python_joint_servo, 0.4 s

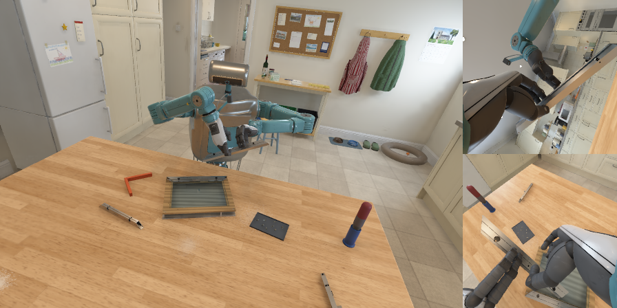R joints 118 28 -70 69 100 -92 73, 610 -97 1066, -36 60 -71, 84 -13 -53, 25, tips 17 19 107, 17 74 107, 7 43 75. L joints 110 28 -93 120 -8 -60 69, 603 -40 1061, 89 -23 -40, -20 59 -78, 8, tips 15 -36 124, 24 -59 125, 6 -59 125. Torso joints 159. Base. Camera 1419 -347 1501, -83 27 -48, 25 96 10
right.servo_j([2.059, 0.496, -1.222, 1.210, 1.742, -1.605, 1.278])
right.gripper.move(0.025)
right.move_thumb(0.017, 0.019, 0.107)
right.move_index(0.017, 0.074, 0.107)
right.move_middle(0.007, 0.043, 0.075)
left.servo_j([1.925, 0.490, -1.617, 2.099, -0.141, -1.044, 1.203])
left.gripper.move(0.008)
left.move_thumb(0.015, -0.036, 0.124)
left.move_index(0.024, -0.059, 0.125)
left.move_middle(0.006, -0.059, 0.125)
torso.move(0.159)
base.move(0.000, 0.000, 0.000)

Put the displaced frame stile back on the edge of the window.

right.servo_j([2.050, 0.504, -1.224, 1.243, 1.733, -1.591, 1.295])
right.move_index(0.017, 0.075, 0.107)
left.gripper.move(0.000)
left.move_thumb(0.018, -0.056, 0.116)
left.move_index(0.022, -0.049, 0.121)
left.move_middle(0.006, -0.051, 0.122)
